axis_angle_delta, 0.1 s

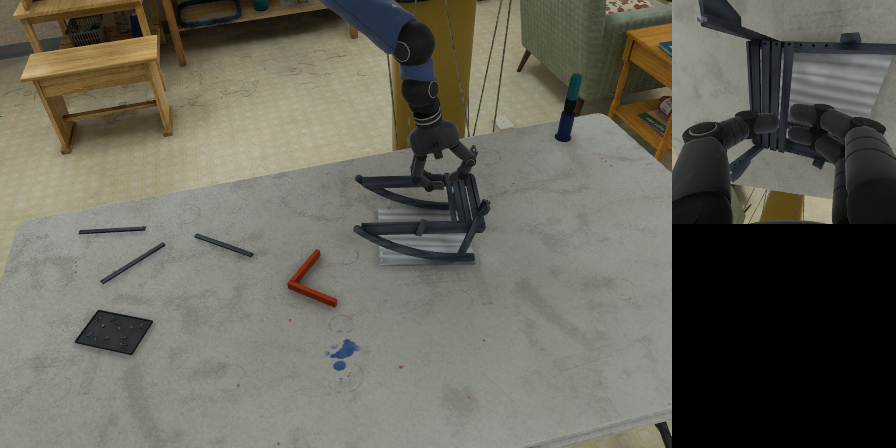R 868 -338 171, 8 26 -96, -25 -93 -27, 11, tips 0 -18 159, 15 16 160, -15 16 161. Base. Camera 1898 -788 1038, -74 12 -66, 23 97 -7

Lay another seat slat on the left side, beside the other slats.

position: 0.0 0.1 0.1; thumb: 0.0 -0.1 0.0; index: 0.0 0.0 0.0; middle: 0.0 0.0 0.0
base: 0.1 -0.3 0.0
